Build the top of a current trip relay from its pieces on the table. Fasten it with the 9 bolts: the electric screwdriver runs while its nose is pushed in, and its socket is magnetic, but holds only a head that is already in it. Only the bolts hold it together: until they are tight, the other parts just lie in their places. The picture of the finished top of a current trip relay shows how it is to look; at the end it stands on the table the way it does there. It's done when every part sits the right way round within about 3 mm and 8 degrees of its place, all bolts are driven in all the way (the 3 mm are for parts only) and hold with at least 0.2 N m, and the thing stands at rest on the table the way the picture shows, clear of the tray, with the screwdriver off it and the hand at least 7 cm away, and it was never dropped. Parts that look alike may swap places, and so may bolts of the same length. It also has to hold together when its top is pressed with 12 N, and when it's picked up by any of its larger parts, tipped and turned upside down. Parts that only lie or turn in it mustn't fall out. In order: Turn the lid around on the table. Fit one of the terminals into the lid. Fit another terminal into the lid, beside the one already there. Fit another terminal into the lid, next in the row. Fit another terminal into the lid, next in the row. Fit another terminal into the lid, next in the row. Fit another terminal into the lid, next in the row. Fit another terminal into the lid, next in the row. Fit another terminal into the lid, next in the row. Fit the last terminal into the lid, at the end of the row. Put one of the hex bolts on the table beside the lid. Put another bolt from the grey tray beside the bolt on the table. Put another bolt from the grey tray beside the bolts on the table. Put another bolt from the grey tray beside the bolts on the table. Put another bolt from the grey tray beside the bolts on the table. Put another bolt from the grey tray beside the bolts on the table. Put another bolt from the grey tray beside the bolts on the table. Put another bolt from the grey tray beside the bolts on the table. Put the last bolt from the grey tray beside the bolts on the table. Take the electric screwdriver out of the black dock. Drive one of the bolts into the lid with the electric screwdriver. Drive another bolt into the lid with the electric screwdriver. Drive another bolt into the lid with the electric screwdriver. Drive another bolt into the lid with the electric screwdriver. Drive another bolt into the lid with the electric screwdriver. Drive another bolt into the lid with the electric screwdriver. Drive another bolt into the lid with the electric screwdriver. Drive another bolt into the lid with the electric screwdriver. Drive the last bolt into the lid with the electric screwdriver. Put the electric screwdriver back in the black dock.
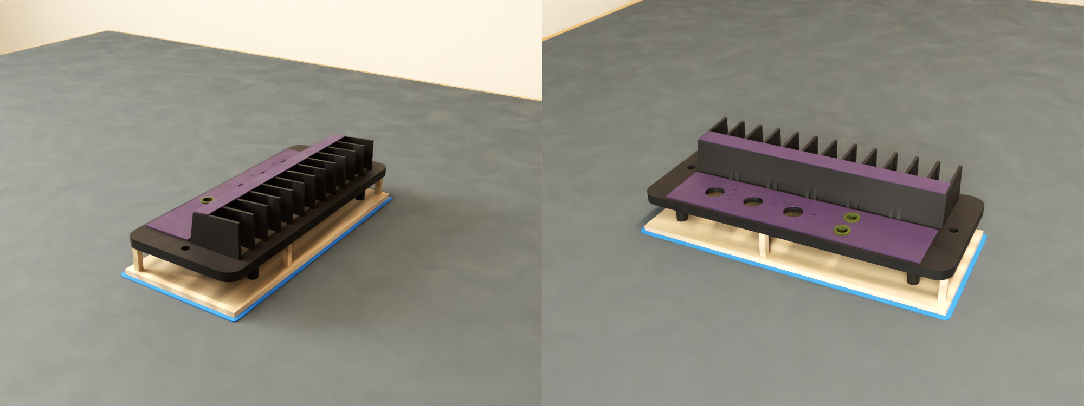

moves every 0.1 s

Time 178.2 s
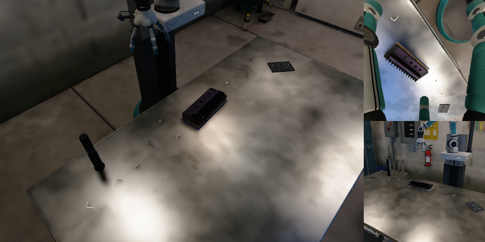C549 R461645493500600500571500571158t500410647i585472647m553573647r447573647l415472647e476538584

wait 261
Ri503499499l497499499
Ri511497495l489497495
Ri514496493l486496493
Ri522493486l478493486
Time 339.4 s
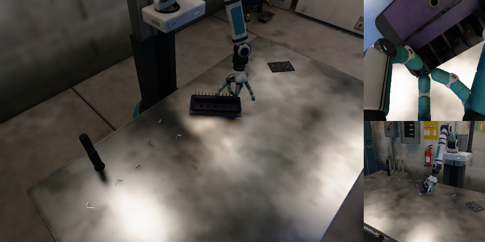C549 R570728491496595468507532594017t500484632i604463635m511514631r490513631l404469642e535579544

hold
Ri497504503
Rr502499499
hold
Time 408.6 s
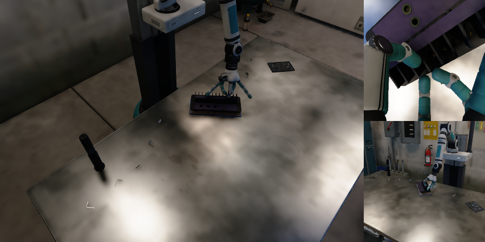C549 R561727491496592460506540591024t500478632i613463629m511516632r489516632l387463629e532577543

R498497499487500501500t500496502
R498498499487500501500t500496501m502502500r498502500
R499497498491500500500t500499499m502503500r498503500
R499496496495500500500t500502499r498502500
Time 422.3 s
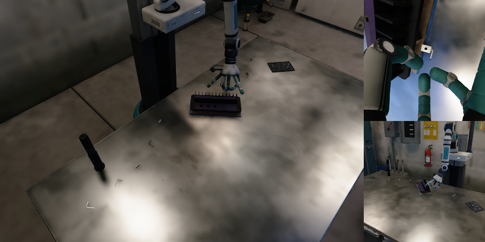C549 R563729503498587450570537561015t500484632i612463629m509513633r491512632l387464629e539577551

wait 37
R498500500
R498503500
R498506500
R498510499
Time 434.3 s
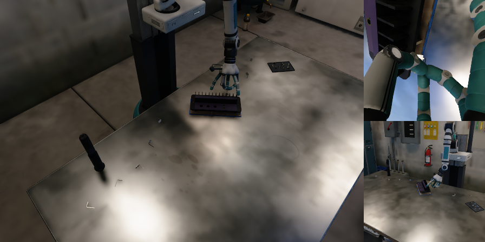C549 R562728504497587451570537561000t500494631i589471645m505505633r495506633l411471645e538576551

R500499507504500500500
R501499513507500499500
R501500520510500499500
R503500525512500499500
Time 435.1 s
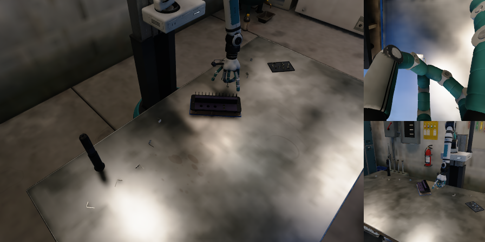C549 R566729522499597478571517569000t500494631i589471645m505505633r495506633l411471645e537572554

R503501522510500500500
R502503520510500500500
R501505515509500499500
R500507509506500499500
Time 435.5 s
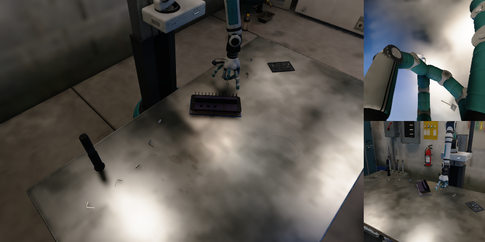C549 R567731530499600490571508570000t500494631i589471645m505505633r495506633l411471645e537573555

R499508504
R499509502
R499507501m499497499
R498504500
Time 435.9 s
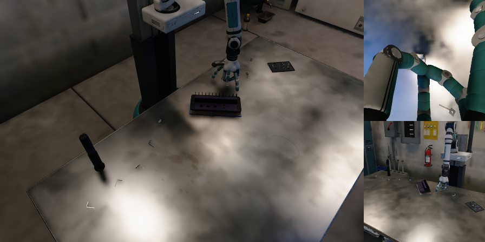C549 R567734530499600491571507570000t500494631i589471645m505505633r495506633l411471645e539576554

Rt500503497m499499499r501498498
R498500500t500500499m500500499r500500499
Rt500499500m500501500r500501500
Rt500499500m501501500r500501500
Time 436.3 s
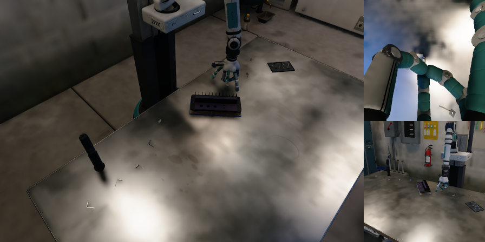C549 R567735530499600491571507570000t500493631i589471645m506505633r494507633l411471645e539576553

Rt500499500r499501500
Rt500498500m501501500r499501500
Rt500494500i503499499m503505500r497505500l497499499
Rt500491501i513496493m504508500r496507500l488496493
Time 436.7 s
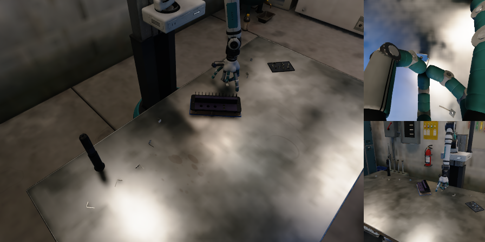C549 R567735530499600491571507570007t500489631i591470645m508508633r492509633l410470644e539576553

Rt500488501i516495490m506510500r494509499l487496492
Rt500488501i515495489m506510500r494509499l487496492
Rt500490501i512496491m506509500r495508500l489497492
Rt500494500i509497493l491497494
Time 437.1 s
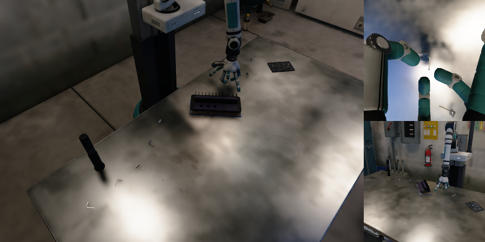C549 R567735530499600491571507570032t500475633i608465633m514519632r486519633l395466635e539576553

Ri506498495m502503500l492498494
Rl494498495
hold
R499497500i502499498
R499494500l498499498
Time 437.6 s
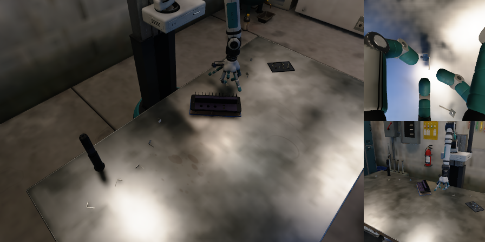C549 R567734530499600491571507570036t500474632i611464631m516521633r485521633l389464631e539576554

R498491500l497499497
R498488500i501500499
R499485500l499500499
R499487500l499500499
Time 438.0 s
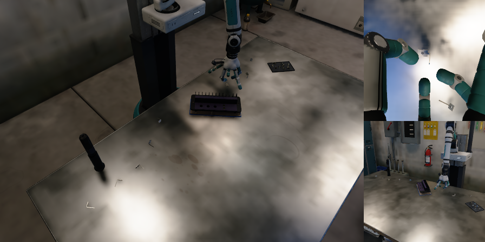C549 R567730530499600491571507570036t500474632i613463629m516521633r485521633l388464630e537572555

hold
Rl498499498
hold
R499499500
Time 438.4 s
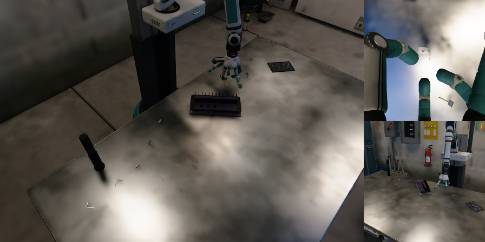C549 R567728530499600491571507570036t500474632i613463629m516521633r485521633l388464630e536571555

hold
hold
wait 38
R499495500
R499490500
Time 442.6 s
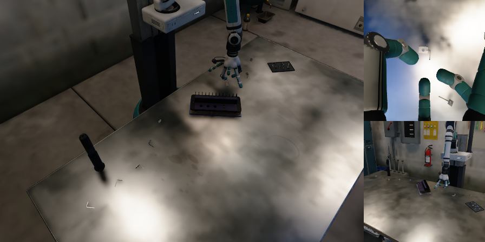C549 R567728530499600492571507570036t500474632i613463629m516521633r485521633l387463629e536571556

R499483500
R499479500
R499480500
R498485501
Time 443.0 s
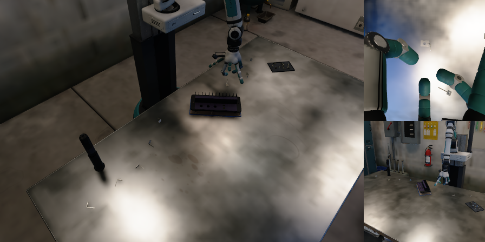C549 R567720530499600491571507570036t500474632i613463629m516521633r485521633l387463629e532565558

R498492501
R499496500
hold
hold
hold
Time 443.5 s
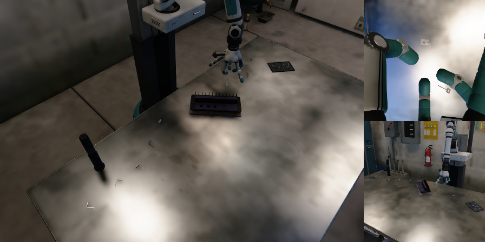C549 R567718530499600491571507570036t500474632i613463629m516521633r485521633l387463629e530564559

B498495500
B495484501
B490469503
B486457503
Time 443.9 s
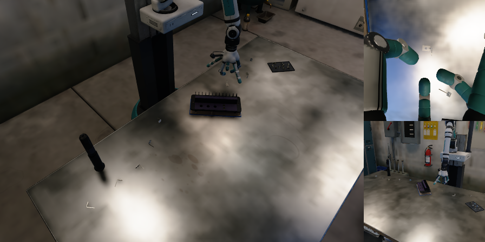C549 R561718528498600491570507571036t500474632i613463629m516521633r485521633l387463629e524563556

B484450504
B483449504
B484452504
B487460503
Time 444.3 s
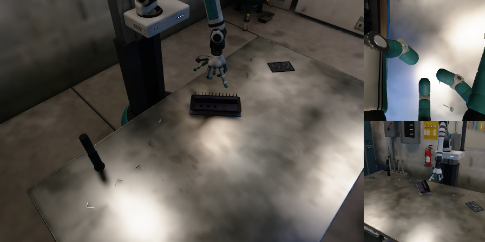C549 R541718519499600492570507571036t500474632i613463629m516521633r485521633l387463629e505564547

B491472502
B496486501
hold
hold
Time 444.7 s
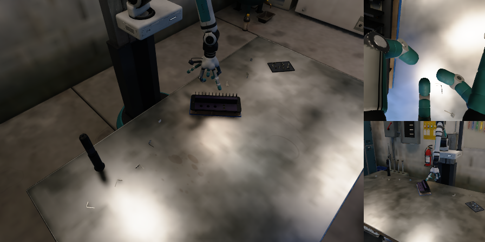C549 R535718515499600492569507572036t500474632i613463629m516521633r485521633l387463629e498564543

hold
hold
hold
hold
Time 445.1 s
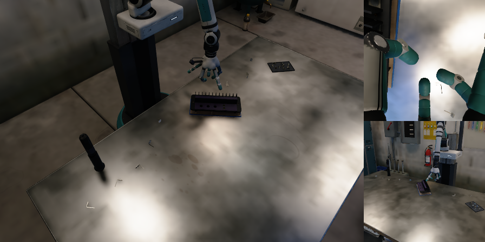C549 R535718516499600491569507572036t500474632i613463629m516521633r485521633l387463629e499564543

hold
hold
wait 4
R500499501500503500500
R502500503500508499500
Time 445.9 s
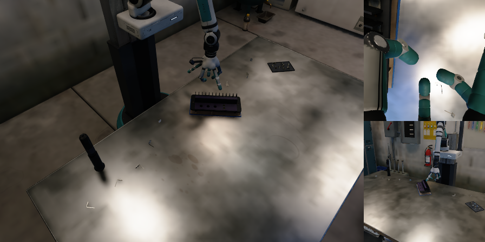C549 R535718516499600491570507571036t500474632i613463629m516521633r485521633l387463629e499564543

R505501506500516498500t500503500m498498500r501498499
R507502508501526497500t500503499i498500501m498498499r502497498l501500501
R510503510501534497500t500507496i495502504m495494496r505493496l504501503
R511504512501539497500t500511494i494502505m494491494r507491494l507502506
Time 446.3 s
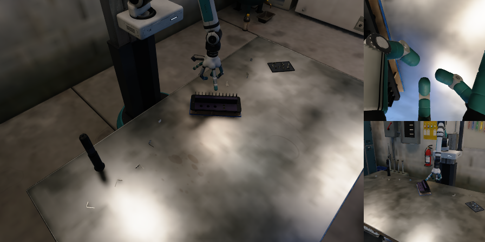C549 R539719519499600493591504542029t500477631i611464630m514518632r487518631l388463630e501565545

R512505513501542497500t500511493i494502505m493491493r507490493
R512506513501542497500t500512493i494502505m493491493r507490493l506502505
R512505512502542497500t500507497i494502505m495494497r504494497l506502505
R512503512502542497500t500492508i506498495m504506507r495507507l493498494
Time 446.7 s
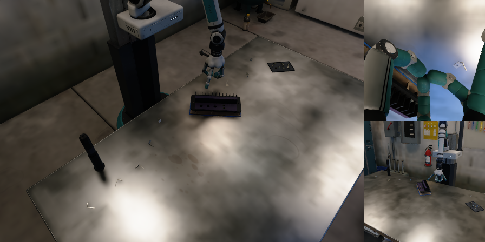C549 R544722525499600495598500481004t500491623i604466636m507509625r493507625l395466636e505568547

R512503513501542497500t500491509i509497493r496508507
R512504514501542498500m503505506r497507506l492498493
R513504513502543498500m501502502
R512504511502543498500t500503498i499500501m498497498r502498499l501500500
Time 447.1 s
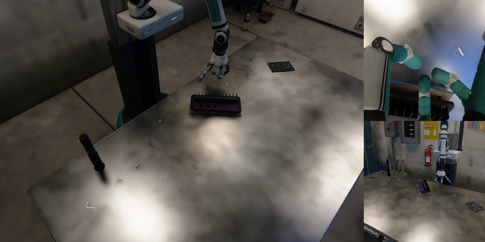C549 R549724530499600496574498433020t500482632i612463630m511515632r490514632l388464630e508570549

R511503510502540498500t500508495i496501504m496494495r504494496l504501504
R509502510502537499500t500511492i494502505m494491493r506491493l506502505
R507501509501530499500t500508495i493502506m495493495r505493495l506502505
R505500506501521500500t500504499i494502505m497496499r503496498l506502505
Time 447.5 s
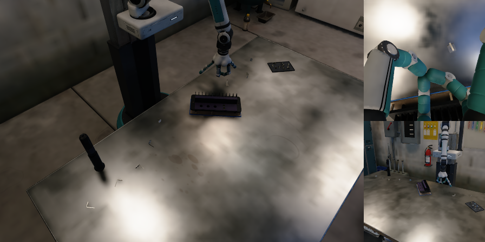C549 R554725535500600499521499402002t500492625i607465634m507507627r493507627l393465634e511572551

R502499503501512500500t500492507i506498495m503506506r497506505l494498495
R500499501
R499499500500501499500i506498494
Ri503499497
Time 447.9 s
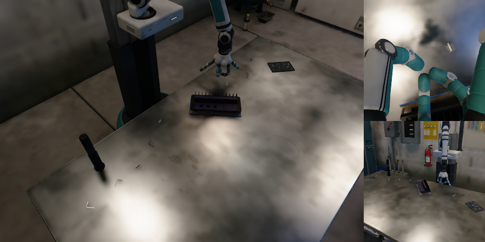C549 R555725536499600500510500401013t500485631i611464631m509511632r491512631l389464631e511572552

hold
hold
Ri504499497
hold
Ri502500498
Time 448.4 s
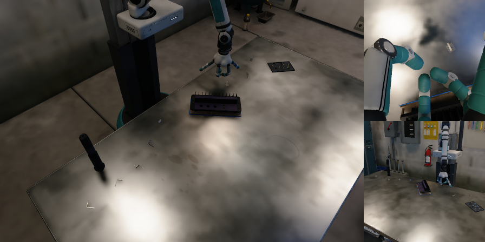C549 R555725535500600500510500401016t500484632i612463629m509513633r491513632l387463629e511572552

hold
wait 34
R501500501t500502500m498498500r501498500
R506503502t500505500m497496500r503496500
R511506504
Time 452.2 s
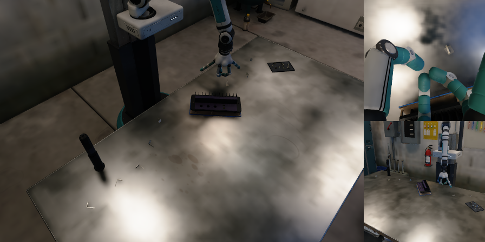C549 R557727536500600500510500401011t500487632i613464629m508511633r492511632l387463629e512573552

R517511506t500502500m499499500r501498500
R519515506t500503498i498500502m498497498r502498498l501500501
R515517504t500506495i494501505m496494495r504495496l504501503
R509517501t500508494m494492494r505494495l507502506
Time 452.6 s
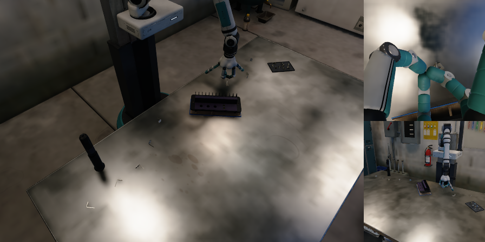C549 R564733538499600500510500401002t500492629i610464632m506507631r494507631l390464632e517580553

R503514498i494502505m495494495
R500510496t500496504i504499496m500503502r500502502l496499497
R499505494m500503502r500503503
R500500492
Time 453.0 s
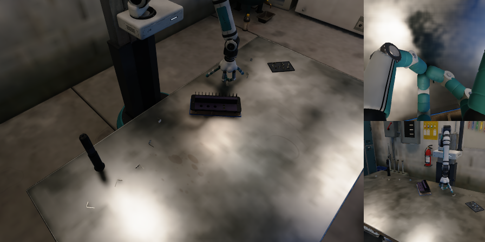C549 R565737536500600500510500401004t500490632i611464630m507508632r493508632l389464631e519585551

R500496491
R500495491
R500494490
R499494489
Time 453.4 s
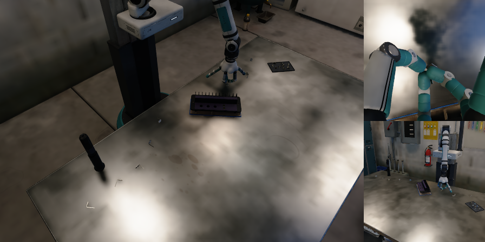C549 R566736532500600500510500401005t500489632i613463629m507509633r494508632l388463630e518584549

R500495488
R501497488
R501499487
R500500487
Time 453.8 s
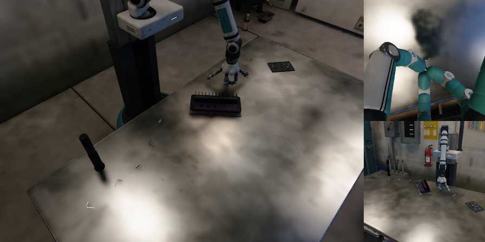C549 R567735527500600500510500401005t500489632i613463629m507509633r494508632l388463630e518585547

R500500488
R499498490
R498494494
R495490497t500497500m501502500r498503500
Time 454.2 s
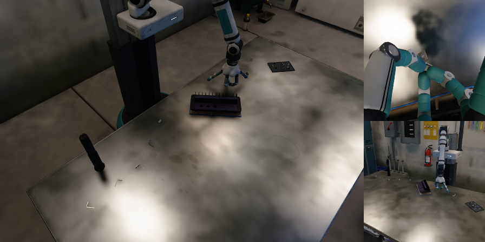C549 R567734523500600500510500401005t500489632i613463629m507509633r494508632l388463630e517585545

R489488501t500495500m503504500r497505500
R483490504t500495500r497504500
R477495506m502503500
R476499507
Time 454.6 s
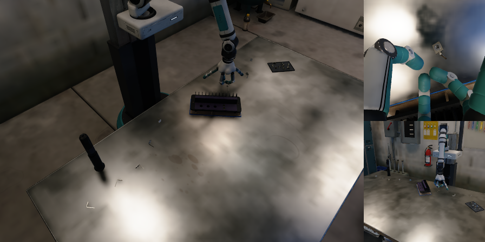C549 R560731525500600500510500401015t500484632i613463629m509512633r491512632l388463630e514580545

R481501505
R488500503
hold
R498499501
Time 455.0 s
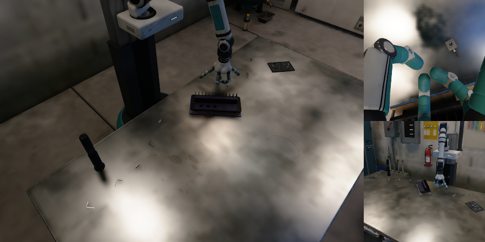C549 R555731526500600500510500401016t500484632i613463629m509513633r491513632l388463629e512578545

hold
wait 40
R499498500
R499493500
R499486499
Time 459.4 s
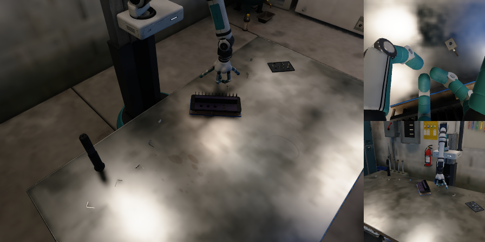C549 R555731526500600500510500401016t500484632i613463629m509513633r491513632l388463629e512577545

R500479499
R501476500500498500500
R502479500500482500500
R503485499500464500500
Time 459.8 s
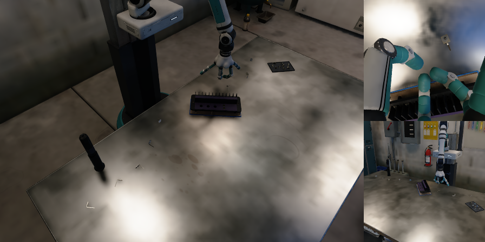C549 R556721526500600500528500404016t500484632i613463629m509513633r491513632l388463629e508571547

R504492499500456501500
R505496498500456500500
R505498499500457500500
R503499499500458500500
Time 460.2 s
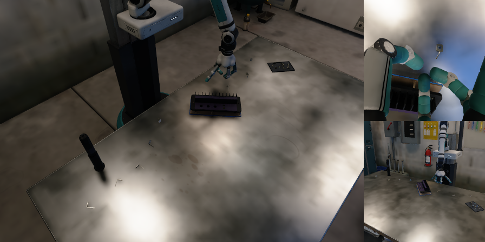C549 R558720525500600500575500434016t500484632i613463629m509513633r491513632l388463629e508571548

R503500500500458500500
R504500500500457500500
R505499500500457500500
R504499499500458500500
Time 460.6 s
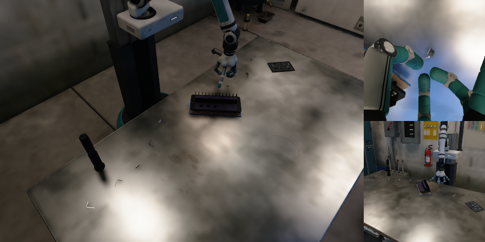C549 R561720525500600500600500499016t500484632i613463629m509513633r491513632l388463629e509572548

R504499499500458500500
R504498500500458500500
R504498500500458500500
R504500500500458500500
